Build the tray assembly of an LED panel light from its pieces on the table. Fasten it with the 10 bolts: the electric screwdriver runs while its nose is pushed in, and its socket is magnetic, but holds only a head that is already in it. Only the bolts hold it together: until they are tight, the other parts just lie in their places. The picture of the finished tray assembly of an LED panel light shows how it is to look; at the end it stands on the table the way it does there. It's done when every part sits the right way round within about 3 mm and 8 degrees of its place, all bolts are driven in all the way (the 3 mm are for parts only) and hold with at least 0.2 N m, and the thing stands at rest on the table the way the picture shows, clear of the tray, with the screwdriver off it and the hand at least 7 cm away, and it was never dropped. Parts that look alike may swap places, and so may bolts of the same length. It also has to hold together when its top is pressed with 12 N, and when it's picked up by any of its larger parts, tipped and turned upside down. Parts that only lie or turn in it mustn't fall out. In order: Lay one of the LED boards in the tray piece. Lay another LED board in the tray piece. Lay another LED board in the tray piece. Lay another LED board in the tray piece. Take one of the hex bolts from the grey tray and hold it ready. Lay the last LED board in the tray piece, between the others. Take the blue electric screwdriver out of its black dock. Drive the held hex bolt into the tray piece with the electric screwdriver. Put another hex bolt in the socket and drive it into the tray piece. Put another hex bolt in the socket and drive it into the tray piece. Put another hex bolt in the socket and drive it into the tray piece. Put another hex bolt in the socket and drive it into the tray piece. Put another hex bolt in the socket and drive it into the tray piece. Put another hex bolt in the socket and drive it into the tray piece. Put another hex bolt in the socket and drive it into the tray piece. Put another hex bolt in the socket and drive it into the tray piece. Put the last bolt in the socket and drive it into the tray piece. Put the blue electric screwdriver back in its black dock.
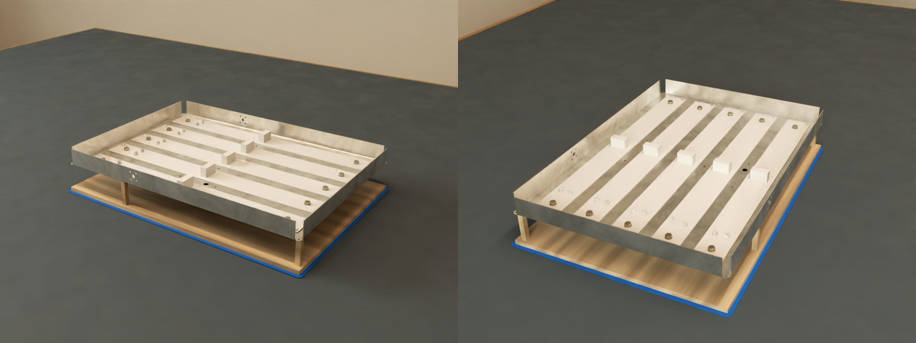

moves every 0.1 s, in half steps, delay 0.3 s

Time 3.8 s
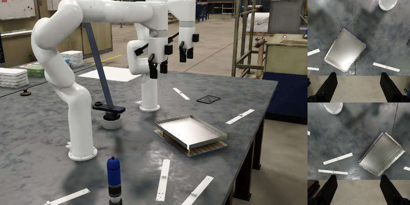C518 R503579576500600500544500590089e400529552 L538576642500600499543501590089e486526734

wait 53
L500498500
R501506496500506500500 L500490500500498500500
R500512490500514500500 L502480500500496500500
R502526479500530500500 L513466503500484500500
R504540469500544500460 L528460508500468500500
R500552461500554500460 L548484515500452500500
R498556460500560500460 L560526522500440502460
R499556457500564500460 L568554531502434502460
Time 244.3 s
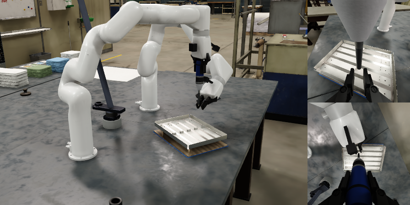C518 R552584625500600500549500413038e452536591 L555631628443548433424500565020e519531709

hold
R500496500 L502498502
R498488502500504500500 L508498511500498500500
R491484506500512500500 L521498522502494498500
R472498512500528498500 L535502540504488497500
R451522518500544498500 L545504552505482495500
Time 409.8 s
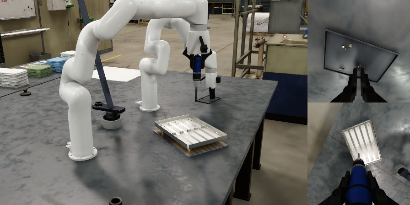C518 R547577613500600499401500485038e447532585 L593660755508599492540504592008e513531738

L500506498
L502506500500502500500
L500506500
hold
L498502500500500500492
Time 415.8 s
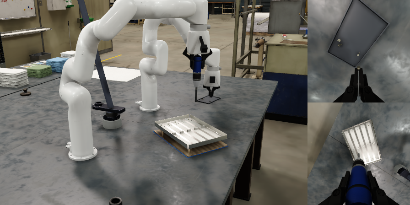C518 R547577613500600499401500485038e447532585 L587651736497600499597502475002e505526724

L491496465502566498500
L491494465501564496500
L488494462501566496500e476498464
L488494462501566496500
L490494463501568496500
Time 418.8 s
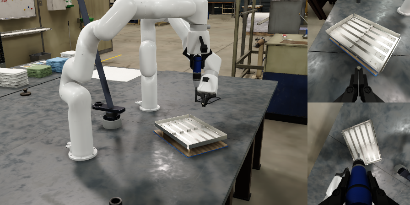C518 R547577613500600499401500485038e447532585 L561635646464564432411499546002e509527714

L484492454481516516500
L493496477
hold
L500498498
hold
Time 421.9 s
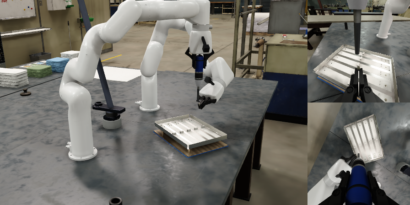C518 R551579623500600499401499485038e454537590 L555630628440537429423498564002e526534713

R500504498
hold
R498498500
hold
hold
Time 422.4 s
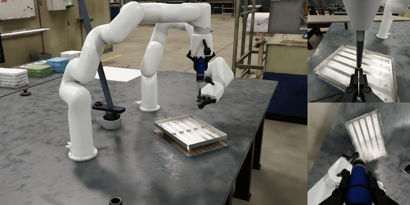C518 R553582625501600500401501485038e454537591 L555630628440537429423498564002e526534713

hold
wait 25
R501502496
R501504496
R501504496
R500500500
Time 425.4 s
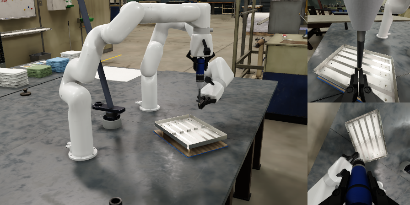C518 R553582625501600500401501485038e454537591 L555630628440537429423498564002e526534713

R500500500500498500500
R500500502500494500500 L500498500
R499500504500490500500
R497500505500486500500
R497500505500480500500
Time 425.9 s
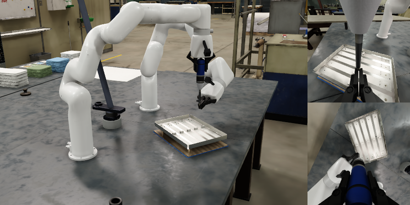C518 R553583625501600500401500483038e454537590 L555631628440538429423498564002e526534713

R498500502500476500500
R500500502500472502500
R502500500500472502500
R502500498500470502500
R503500495500466500500
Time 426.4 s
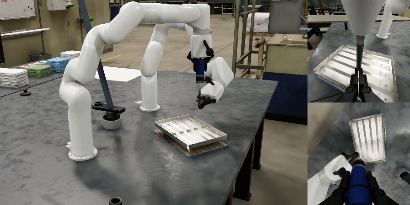C518 R552583625501600499406501465038e453536590 L555630628440538429423498564002e526534713

R503500495500464500500
R504500497500462500500
R502500500500460500500
R500500500500456498500
R497498505500452498500
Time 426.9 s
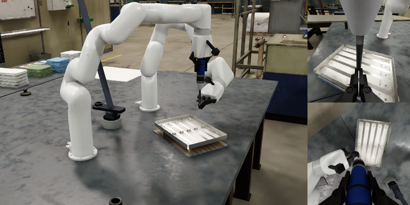C518 R553583625500600500421500438038e455537590 L555630628440538429423498564002e526534713

R497498505500446498500
R500500502500440500500
R500498502500434500500
R500500502500428500500
R500498500502424500500
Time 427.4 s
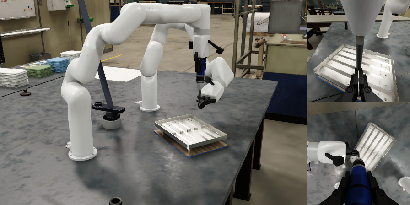C518 R553583625501600500457500410038e454536588 L555630628440538429423498564002e526534713

R502496498502422500500
R502496498502420500500
R500496502500424500500
R500498500500430500500e500500502
R502498500502446500500
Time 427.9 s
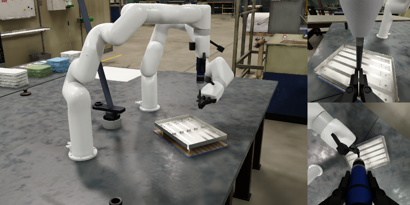C518 R553583625500600500524500403038e455536587 L555630628440537429423498564002e526534713

R500496500502468500500
R502498502500504500500
R500498502500524498500
R500498500500520500500
hold
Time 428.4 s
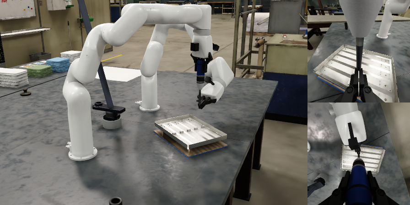C518 R553583625500600500557501418038e455537587 L555630628440537429423498564002e526534713

hold
hold
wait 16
L500500500500502500514
L500502500500502500505
hold
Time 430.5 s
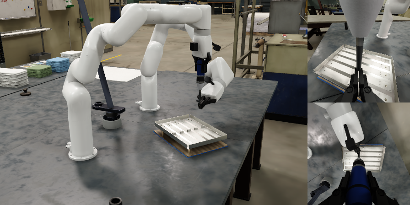C518 R553584625500600500549500413038e455537587 L555630628440538429423498564002e526534713

hold
hold
R502490498500502498500 L505500505500498500500
R501480494500504498500 L511500512
R497484474500514500500 L524500528502498498500
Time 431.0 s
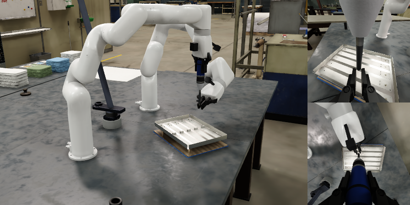C518 R553584625500600500549501413038e455537587 L555631628440537430424498564011e526534713

R491504447500528500500 L536500544504496497500
R487530419500542500500 L546504566507492494500
R481538408500548500500 L549508582513488491500
R478538402500548500500 L544514593518482488500
R481538400500550500500 L533518599523478485503
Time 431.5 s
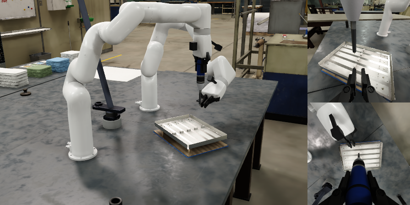C518 R552584615500600500532500405038e451533583 L562631637443541429421498561011e526534715

R483538397500550500500 L521522602527476482500
R480536402500550500500 L518518596529474482500
R481538408500548500500 L520518598530474486500
R487544409500546500500 L524518599530474486500
R492550432500534502500 L525522601532474487500
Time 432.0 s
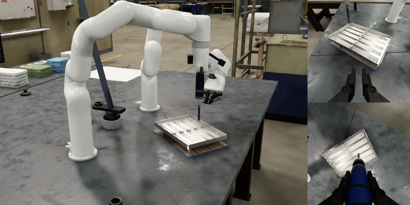C518 R547595590501600500488500401038e441528576 L570635662464562430410498544014e512528718

R495552464 L523520603532474489500
R499544494500504500500 L524520605533474491500
R498532500 L524522605533474491500
R500514500 L522522606533474493500
R500504500 L522520606534474495500
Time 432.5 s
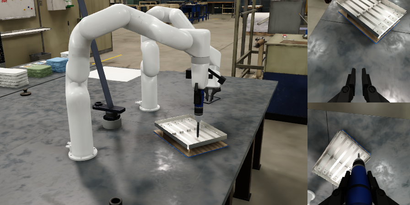C518 R545608576500600500464500407038e440528574 L576640689487582444402499521014e500525719

L522520608534474497500
L522522608535474499500
L522524606535474501500
L523518603535474501500
L523516601535474503500
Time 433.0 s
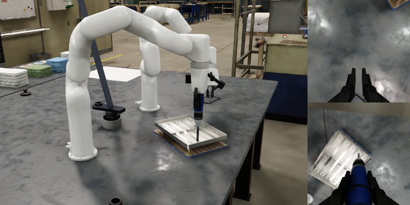C518 R545610575500600500464500407038e440528574 L581646717500595468400499497014e498525720

L522516600533474503500
L518528580527480505500
L512540549517488503500
L504544520
L500536508504498501500
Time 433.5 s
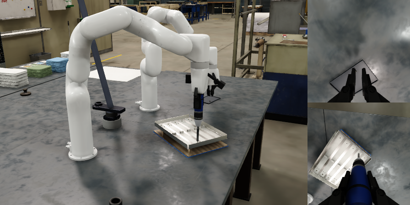C518 R545610576500600500464500407038e440528574 L586651743501600496403500475014e506526723

L498522500
L498512498
hold
hold
hold
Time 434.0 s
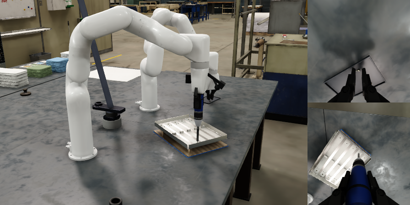C518 R545610576500600500464500407038e440528574 L587658746500600500404500473014e512528726

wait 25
R498498500 L500502500
L500508502
R498500500 L500510502
R498500500 L498510502
R498502498 L496506499
L489504496
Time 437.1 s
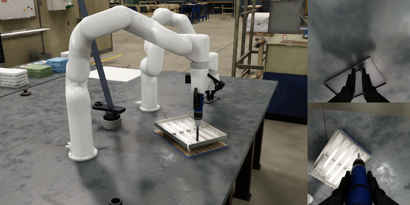C518 R545611576501600500464500407038e440528574 L587660746500600500404500473014e513529726

R500502498 L484502493
L482500493
R498502500 L478502494
R500498500 L479500496
L483498497
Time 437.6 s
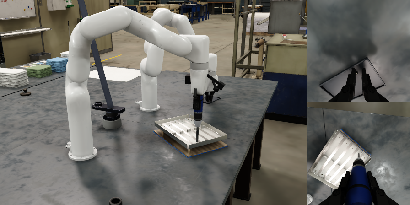C518 R544612575500600500464500407038e440528574 L584661745500600500404500473014e512528726

R500496500 L484500499
L490496500
L496488501
L504476499
L502468500
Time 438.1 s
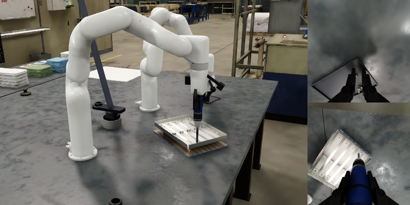C518 R544612575501600500464500407038e440528573 L579661744500600500404500473014e509527725

L502468500
L502476500
L500488500
L500494500
hold
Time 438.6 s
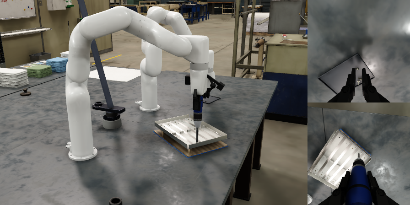C518 R544612575501600500464500407038e440528573 L580654744500600500404500473014e503526723

hold
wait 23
R500498500 L500500502500506500500
R500500500 L502502502500514500495
R500502500 L503504504502526500500
R500504500 L503506505504540499500
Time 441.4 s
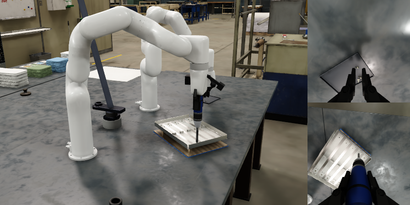C518 R544612575501600500464500407038e440528573 L580653744500600500404500473014e502526723

R500506500 L506508509505552497504
R500506500 L506510509505558497500
R500508500 L506510509505562497500
L506508509505562497500
R498508500 L506508509505562495500
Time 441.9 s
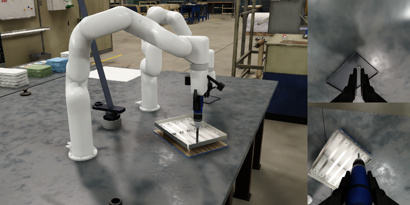C518 R544612575501600500464501407038e440528574 L581655746502600503400502507008e504526723

L506510509503562495500
L504510507503558495500
R500508500 L504508507503552495500
L503510504501538496500
R498510500 L503512504502520498500
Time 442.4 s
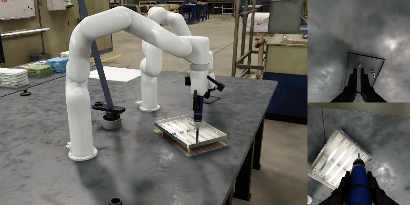C518 R545613575500600500464500407038e440528574 L583657748507600504419503559008e506526724

L500510498
L500504500500502500500
hold
hold
R498510500
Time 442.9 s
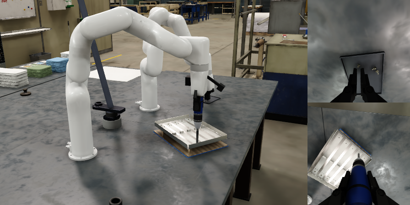C518 R545613575500600500464500407038e440528574 L583659749510599504435504576008e508527725

hold
R498510500
R498510500
hold
R498510500
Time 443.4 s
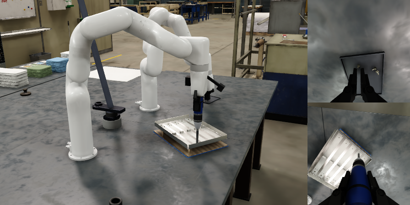C518 R545613575500600500464500407038e440528574 L583660749510599503435504576008e508527725

hold
hold
hold
R498510500
hold
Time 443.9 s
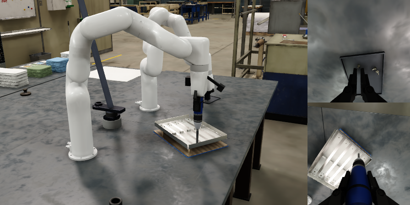C518 R545613575500600500464500407038e440528574 L583660749510599503435504576008e508527725

hold
R498510498
hold
hold
hold
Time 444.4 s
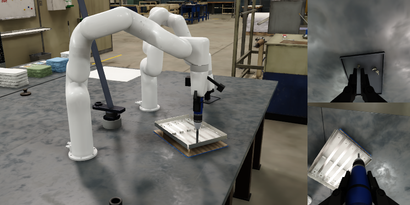C518 R545613575500600500464500407038e440528574 L583660749510599503435504576008e508527725

hold
hold
hold
hold
hold
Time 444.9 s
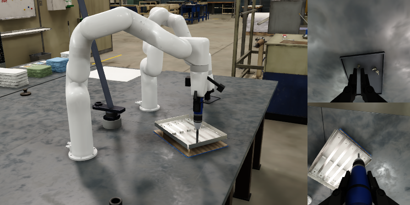C518 R545614575500600500464501407038e440528574 L583660749510599503435504576008e508527725

hold
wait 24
R498508498
R498500498 L502502500500506500500
R498492498 L502506498500510500500
R498480498 L502506498500512500500
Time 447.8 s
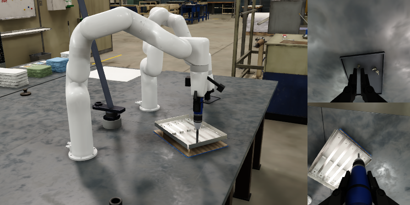C518 R545614575500600500464501407038e440528574 L583660749510599503435504576008e508527725

R498464500498504500500 L502506498500512500500
R500434512498516502500 L502506500
R503422534500528500500 L500506500
R506428558500542500500 L500506502
R507438574500556500500 L500506500
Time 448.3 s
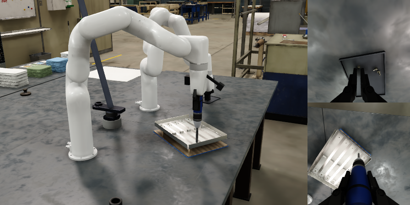C518 R544609575501600500462500408038e439527573 L584661748510599502442504581008e509527726

R511442582500562500500
R511440582500562500500
R509438582500562500500
R507438582500562500500
R503444575500558500500
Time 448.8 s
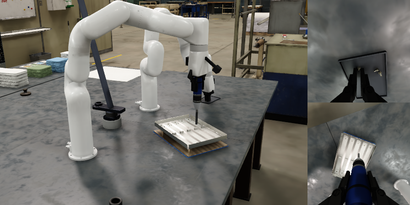C518 R546592592500600500425500434038e441528577 L584662749510599502442504581008e510528726

R503452563500550500500 L498504500500502500492
R502466549500536500500
R502480530500522500500
R502490512
hold
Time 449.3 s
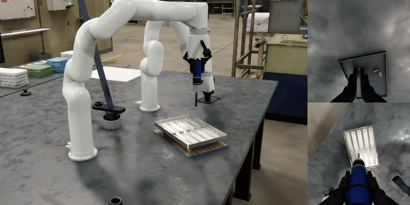C518 R547578611500600500402500478038e446531582 L584662749510599502443504582005e510528726

R500496500500500500500
hold
hold
hold
hold
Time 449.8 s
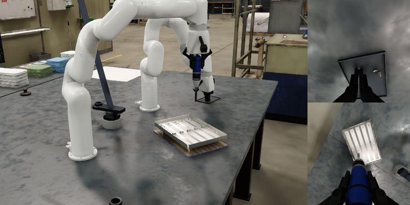C518 R547577613500600499401500485038e447532583 L584662749510599502443504582002e510528726

hold
hold
hold
hold
hold
hold
hold
hold
R500498500
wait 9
L500502498
L500494498
L501484496498498500500
L499466484497498505500
L494452469492498512500
L486456442488496519500
L479474417484494524500
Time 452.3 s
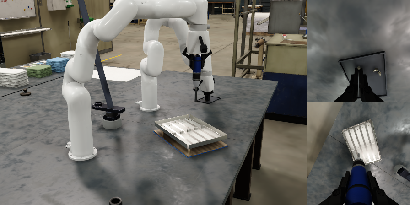C518 R547577613500600499401500485038e447532583 L583660748510599502442504582002e507527725

L475482397483496526500
L475480397483496526500
L472478393481494528500
L468476394479494529500
L471478400479494527500
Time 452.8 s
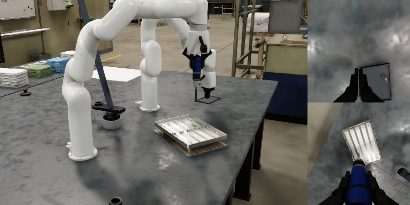C518 R547577613500600499401500485038e447532583 L579652729493599490439503579002e501525720

L476482401479494525500
L477480397479494527500
L475478399479494527500
L475476397479496525500
L474480401479494525500
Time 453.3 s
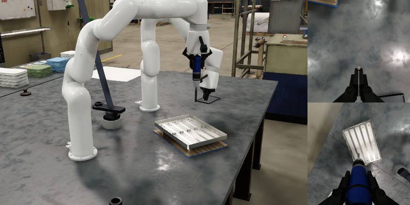C518 R547577613500600499401500485038e447531583 L572646703472592473434502575002e504526719

L475482399479494525500
L474482395477494525500e535510503
L475480399476494523500
L476478401476494523500
L477478399476494523500
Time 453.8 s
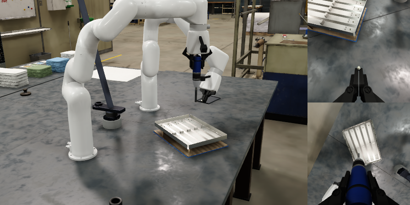C518 R547577613500600499401500485038e447531583 L565641676455578456430500571002e511527718

L481478400478494523500
L480478402478494523500
L477480397476494523500
L476484403478492521500
L479486417481494518500
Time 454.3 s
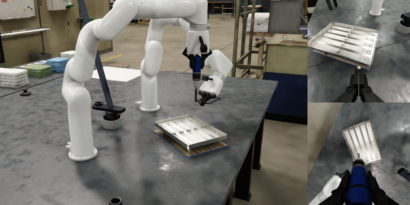C518 R547577613500600499401500485038e447531583 L560635651444557440427500568002e520531717

L486488440486496511500
L490492459491496508500
L498496480495496503500
hold
hold
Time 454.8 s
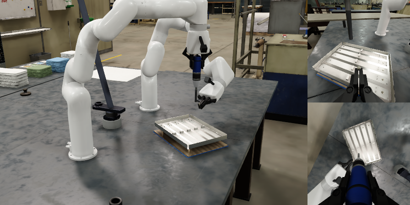C518 R547577613500600499401500485038e447531583 L555631629439538430424499565002e527535715

hold
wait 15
R500498502
R504500509
R510502520e509508516
R515504536
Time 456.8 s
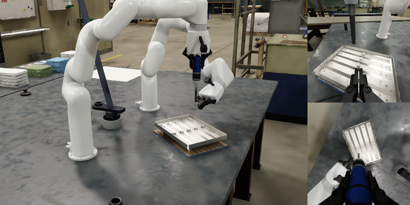C518 R547577613500600499401500485038e447531583 L555631628440536429423499564002e528535715

R519506545
R524510546
R520516539
R512516520
R506512507
